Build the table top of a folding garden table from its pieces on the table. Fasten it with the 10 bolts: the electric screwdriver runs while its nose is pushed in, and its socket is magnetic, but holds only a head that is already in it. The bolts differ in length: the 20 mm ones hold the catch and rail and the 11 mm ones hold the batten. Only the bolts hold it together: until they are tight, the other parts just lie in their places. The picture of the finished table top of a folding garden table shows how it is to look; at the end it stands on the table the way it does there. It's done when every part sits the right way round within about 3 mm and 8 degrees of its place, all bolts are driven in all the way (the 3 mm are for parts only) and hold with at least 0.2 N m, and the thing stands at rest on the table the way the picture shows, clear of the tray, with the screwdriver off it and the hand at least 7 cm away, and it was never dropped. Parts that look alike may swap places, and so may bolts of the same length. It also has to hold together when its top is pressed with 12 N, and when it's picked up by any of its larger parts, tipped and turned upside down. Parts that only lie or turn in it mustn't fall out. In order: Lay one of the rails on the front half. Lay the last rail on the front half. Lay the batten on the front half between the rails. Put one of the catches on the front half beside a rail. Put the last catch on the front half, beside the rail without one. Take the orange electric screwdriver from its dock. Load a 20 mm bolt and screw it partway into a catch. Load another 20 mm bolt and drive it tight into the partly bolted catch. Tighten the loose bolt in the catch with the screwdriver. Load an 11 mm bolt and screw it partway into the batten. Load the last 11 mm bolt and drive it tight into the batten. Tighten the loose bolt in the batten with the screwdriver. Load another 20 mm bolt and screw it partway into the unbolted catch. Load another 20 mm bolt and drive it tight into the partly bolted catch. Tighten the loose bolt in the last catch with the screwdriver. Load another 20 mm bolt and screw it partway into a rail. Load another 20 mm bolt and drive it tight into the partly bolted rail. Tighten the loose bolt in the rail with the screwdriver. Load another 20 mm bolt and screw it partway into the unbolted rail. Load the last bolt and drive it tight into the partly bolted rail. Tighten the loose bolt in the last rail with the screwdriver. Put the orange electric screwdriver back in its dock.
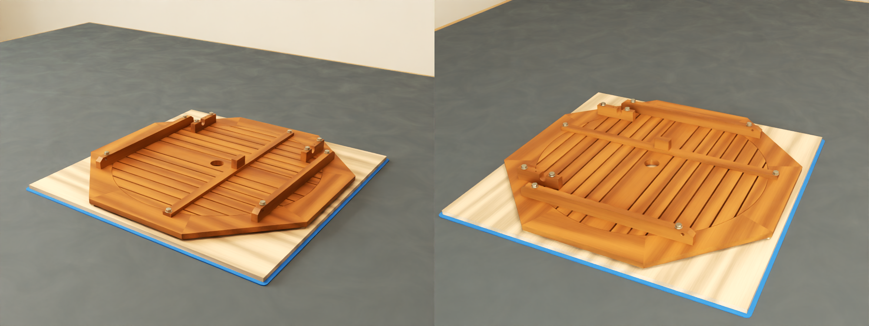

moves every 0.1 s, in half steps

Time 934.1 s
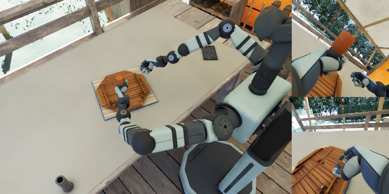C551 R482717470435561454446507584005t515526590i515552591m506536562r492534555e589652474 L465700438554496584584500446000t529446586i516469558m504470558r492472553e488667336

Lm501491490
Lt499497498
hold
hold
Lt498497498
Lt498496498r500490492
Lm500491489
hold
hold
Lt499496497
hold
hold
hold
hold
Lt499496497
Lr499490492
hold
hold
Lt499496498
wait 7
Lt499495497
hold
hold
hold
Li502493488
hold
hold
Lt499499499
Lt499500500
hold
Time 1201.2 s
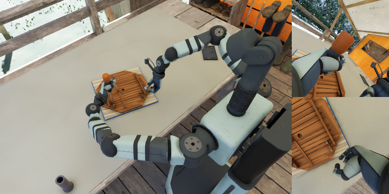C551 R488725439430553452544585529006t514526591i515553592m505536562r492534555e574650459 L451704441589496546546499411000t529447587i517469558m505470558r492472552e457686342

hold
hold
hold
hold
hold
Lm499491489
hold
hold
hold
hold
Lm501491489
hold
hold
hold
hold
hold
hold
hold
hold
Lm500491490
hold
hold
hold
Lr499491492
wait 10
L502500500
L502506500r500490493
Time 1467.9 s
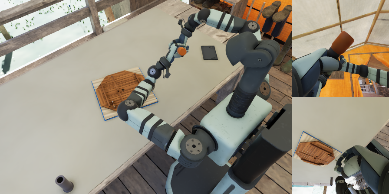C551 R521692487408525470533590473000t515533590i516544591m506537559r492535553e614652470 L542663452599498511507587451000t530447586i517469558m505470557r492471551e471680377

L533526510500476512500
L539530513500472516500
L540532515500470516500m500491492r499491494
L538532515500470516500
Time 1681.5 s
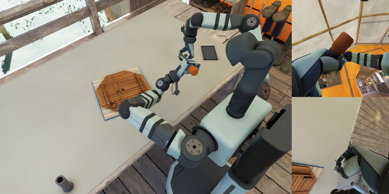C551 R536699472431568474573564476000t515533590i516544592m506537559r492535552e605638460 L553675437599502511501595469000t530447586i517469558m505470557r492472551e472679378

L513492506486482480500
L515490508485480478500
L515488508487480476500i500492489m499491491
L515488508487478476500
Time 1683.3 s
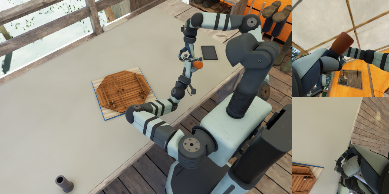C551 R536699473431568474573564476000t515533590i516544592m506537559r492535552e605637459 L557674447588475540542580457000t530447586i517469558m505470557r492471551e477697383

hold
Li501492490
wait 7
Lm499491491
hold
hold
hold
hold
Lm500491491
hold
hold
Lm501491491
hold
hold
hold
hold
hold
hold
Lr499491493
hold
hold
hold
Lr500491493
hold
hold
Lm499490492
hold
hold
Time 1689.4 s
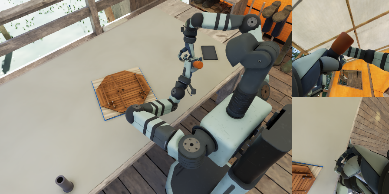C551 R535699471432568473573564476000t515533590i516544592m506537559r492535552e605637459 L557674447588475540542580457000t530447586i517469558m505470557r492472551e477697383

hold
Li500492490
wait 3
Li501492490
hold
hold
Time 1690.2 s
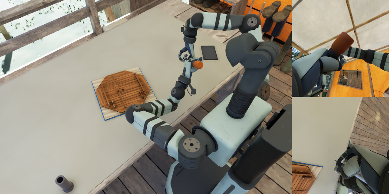C551 R535699471432568473573564476000t515533590i516544592m506537559r492535552e605637459 L557674447588475540542580457000t530447586i516469558m505470557r492472551e477697383

Lm499491491
hold
Li502492490
hold
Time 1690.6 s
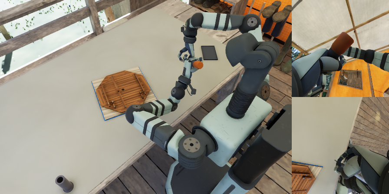C551 R535699471432568473573564476000t515533590i516544592m506537559r492535552e605637459 L557674447588475540542580457000t530447586i516469558m504470557r492472551e477697383

hold
hold
Lm501490492
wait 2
Lr500491494
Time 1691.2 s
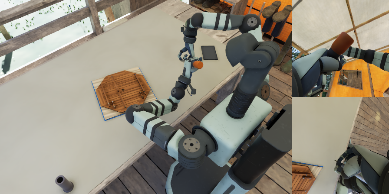C551 R535699471432568473573564476000t515533590i516544592m506537559r492535552e605637459 L557674447588475540542580457000t530447586i517469558m505470557r492472551e477697383

hold
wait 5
Lm499491491
Li501492489
hold
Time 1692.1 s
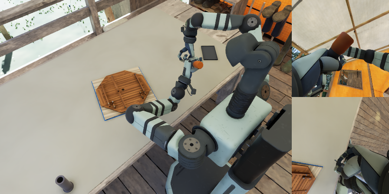C551 R535699471432568473573564476000t515533590i516544592m506537559r492535552e605637459 L557674447588475540542580457000t530447586i517469558m504470557r492471551e477697383

Lr499491493
hold
hold
Li501492490
hold
Lm501491491
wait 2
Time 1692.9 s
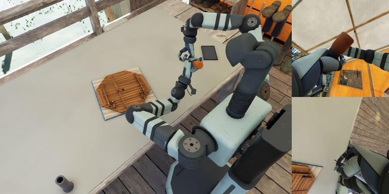C551 R535699471432568473573564476000t515533590i516544592m506537559r492535552e605637459 L557674447588475540542580457000t530447586i517469558m505470557r492472551e477697383

hold
hold
hold
hold
hold
Lm500490492
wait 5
Lr499490494
R500502500
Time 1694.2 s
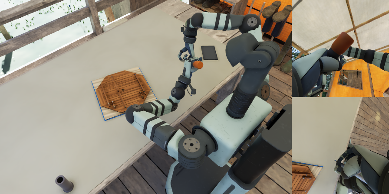C551 R535699471432568473573564476000t515533590i516544592m506537559r492535552e605637459 L557674447588475540542580457000t530447586i517469558m505470557r492472551e477697383

R499504504 Lm499491491
hold
hold
hold
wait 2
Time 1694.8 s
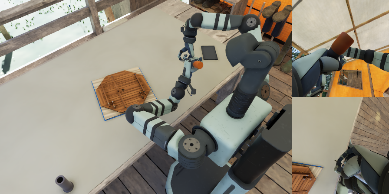C551 R535699472432568473573564476000t515533590i516544592m506537559r492535552e605637459 L557674447588475540542580457000t530447586i517469558m504470557r492471552e477697383

Lr500491493
Lm501491491
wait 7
Lm500490492
hold
hold
hold
Lr499491494
hold
hold
hold
hold
Lm499491491
hold
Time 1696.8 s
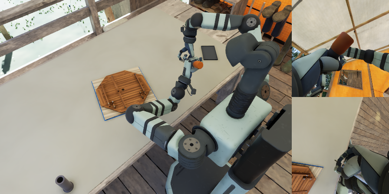C551 R535699472432568473573564476000t515533590i516544592m506537559r492535552e605637459 L557674447588475540542580457000t530447586i517469558m504470557r492471551e477697383

hold
hold
hold
hold
Lm501491491
hold
hold
hold
Lr499491493
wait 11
Lm499490492
hold
hold
hold
hold
hold
Lm501490492
hold
hold
Lr500490494
R501496496502502500500
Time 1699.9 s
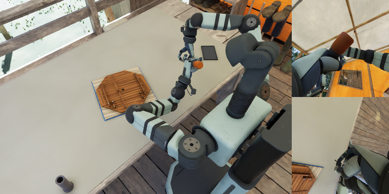C551 R535699472432568473573564476000t515533590i516544592m506537559r492535552e605637459 L557674447588475540542580457000t530447586i517469558m505470557r492471551e477697383

R501496494 Lm500491491
R501496492504502502500
hold
hold
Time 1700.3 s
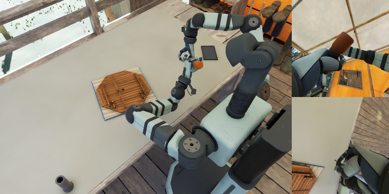C551 R535699472431568475572565477000t515533590i516544592m506537559r492535552e607638459 L557674447588475540542580457000t530447586i517469558m505470557r492471552e477697383

R501496496 Lr499491493
R501496494
hold
R502498496
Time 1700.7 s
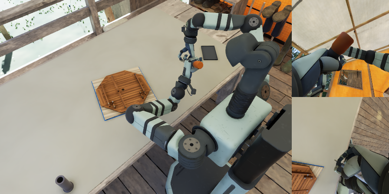C551 R535699471431568475572565477000t515533590i516544592m506537559r492535552e607637459 L557674447588475540542580457000t530447586i517469558m505470557r492472551e477697383

hold
R501498496
hold
hold
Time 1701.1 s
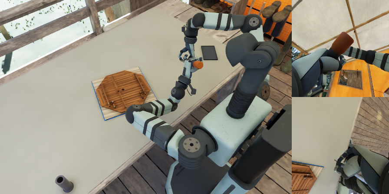C551 R536698471431568475572565477000t515533590i516544592m506537559r492535552e607637459 L557674447588475540542580457000t530447586i517469558m505470557r492472551e477697383

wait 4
Lm499491491
Li502492490
hold
hold
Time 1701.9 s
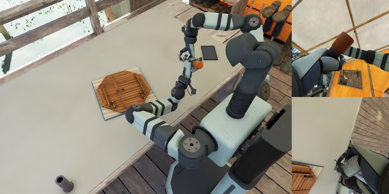C551 R536698471431568475572565477000t515533590i516544592m506537559r492535552e607637459 L557674447588475540542580457000t530447586i517469558m504470557r492472551e477697383

hold
Li501492490
Lm500490491
hold
hold
hold
Lm501490492
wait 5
Lm500491491
Li501492490
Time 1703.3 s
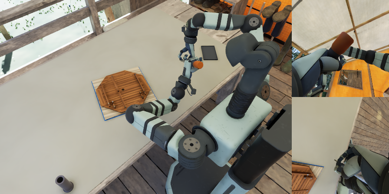C551 R536698471431568475572565477000t515533590i516544592m506537559r492535552e607637459 L557674447588475540542580457000t530447586i517469558m505470557r492472551e477697383

hold
hold
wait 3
Lm499491491
hold
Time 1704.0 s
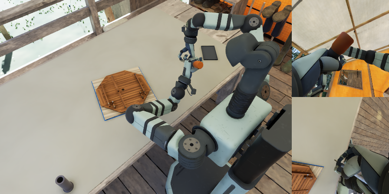C551 R536698471431568475572565477000t515533590i516544592m506537559r492535552e607637459 L557674447588475540542580457000t530447586i517469558m505470557r492472551e477697383

hold
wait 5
Lm501490492
hold
hold
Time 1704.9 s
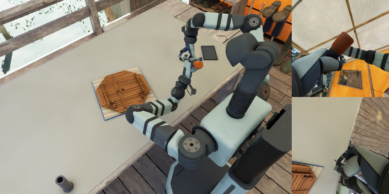C551 R536698471431568475572565477000t515533590i516544592m506537559r492535552e607637459 L557674447588475540542580457000t530447586i517469558m505470557r492472551e477697383

hold
hold
hold
Lm500491491
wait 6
Lm499491491
hold
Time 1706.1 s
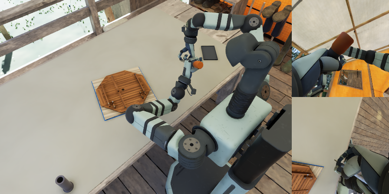C551 R536698471431568475572565477000t515533590i516544592m506537559r492535552e607637459 L557674447588475540542580457000t530447586i517469558m504470557r492472551e477697383

R500498498
R500500500 Li500492490
R498502502
R498502502
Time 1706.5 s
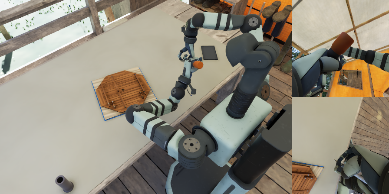C551 R535699472431568475572565477000t515533590i516544592m506537559r492535552e607637459 L557674447588475540542580457000t530447586i516469558m504470557r492472551e477697383

hold
hold
Li501492489m501490492
hold
hold
Li502492490
hold
hold
hold
hold
Lm500491491
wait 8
Lr499490494
hold
Lm499490491
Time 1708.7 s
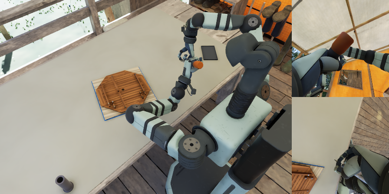C551 R535699472431568475572565477000t515533590i516544592m506537559r492535552e606638459 L557674447588475540542580457000t530447586i517469558m505470557r492471551e477697383

Li501492489
hold
hold
hold
hold
hold
Li501492490m501491491
hold
Lr499491493
hold
hold
hold
hold
hold
hold
Lm500490492
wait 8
Lr500490494
hold
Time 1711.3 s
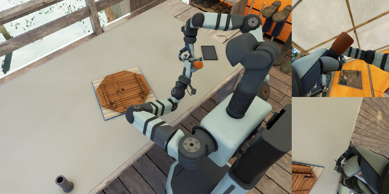C551 R535699472431568475572565477000t515533590i516544592m506537559r492535552e606638459 L557674447588475540542580457000t530447586i517469558m505470557r492471551e477697383

hold
hold
Lr499491493
hold
Lm499491491
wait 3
Lm500491491
hold
hold
R501498496500500498500 Lm501491491
R503496494501498496500
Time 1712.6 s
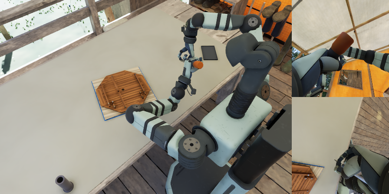C551 R535699472431568475572565476000t515533590i516544592m506537559r492535552e606637459 L557674447588475540542580457000t530447586i517469558m504470557r492472551e477697383

R501496494
R501496494
R501498494
hold
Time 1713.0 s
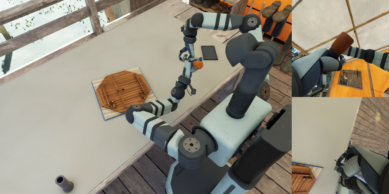C551 R535698471432569475573564477000t515533590i516544592m506537559r492535552e605637458 L557674447588475540542580457000t530447586i517469558m505470557r492472551e477697383

hold
R501498496
R501498494
hold
hold
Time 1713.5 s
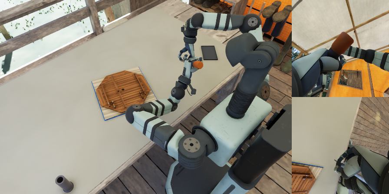C551 R536698471432569475573564477000t515533590i516544592m506537559r492535552e606637459 L557674447588475540542580457000t530447586i517469558m505470557r492472551e477697383

hold
hold
hold
Lm499490492
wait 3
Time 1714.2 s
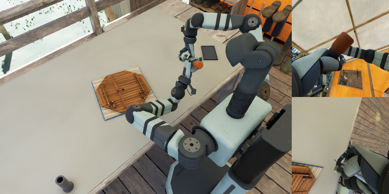C551 R536698471432569475573564477000t515533590i516544592m506537559r492535552e606637459 L557674447588475540542580457000t530447586i517469558m504470557r492472551e477697383

hold
hold
Lm501491491
hold
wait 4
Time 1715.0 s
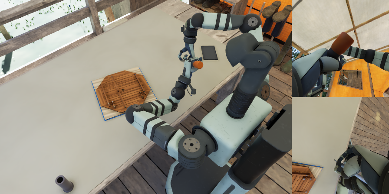C551 R536698471432569475573564477000t515533590i516544592m506537559r492535552e606637459 L557674447588475540542580457000t530447586i517469558m505470557r492472551e477697383

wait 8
Li502492489m499490491
hold
hold
hold
hold
hold
Lm500490492
Li501492490
hold
Lm501491491
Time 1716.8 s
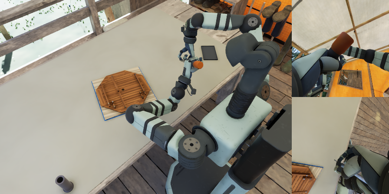C551 R536698471432569475573564477000t515533590i516544592m506537559r492535552e606637459 L557674447588475540542580457000t530447586i517469558m504470557r492472551e477697383

hold
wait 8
Li501492490
Lm499490492
hold
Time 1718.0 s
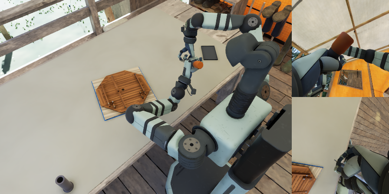C551 R536698471432569475573564477000t515533590i516544592m506537559r492535552e606637459 L557674447588475540542580457000t530447586i517469558m505470557r492472551e477697383

hold
R502498496
R502496496
R501496496
